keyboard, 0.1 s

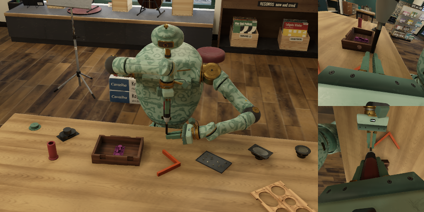R 42 842 1428, 0 100 0, 15 0 -99, 31. L 56 994 1428, -96 23 15, 15 0 99, 10. Base. Camera 1089, 0 50 87, 100 -1 0

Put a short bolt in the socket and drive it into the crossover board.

R> x10
